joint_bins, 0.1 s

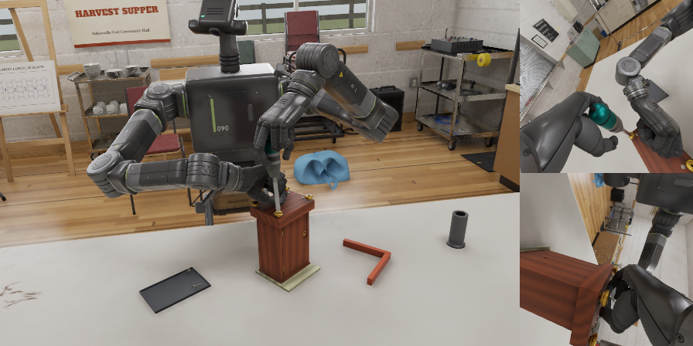R joints 72 24 -66 87 122 -60 -130, 474 87 197, 37 79 -50, -91 42 -1, 0, tips 17 39 105, 19 56 107, 7 44 67, -10 41 60, -22 40 54. L joints 87 26 -48 90 81 -89 -1, 524 56 335, 5 -3 -100, -51 86 -5, 40, tips 15 -19 124, 24 -74 126, 6 -75 125, -10 -40 66, -21 -39 60. Torso joints 246. Base. Camera 1331 -71 654, -91 10 -40, 13 99 -5

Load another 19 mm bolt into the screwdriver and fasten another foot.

128 128 128 128 128 128 128 0 128 128 128 128 128 128 128 128 128 128 128 128 128 128 128 128 128 128 129 128 128 129 107 128 128 128 128 128 128 128 128 128 128 128 128 128 128 128 128 128 128 128
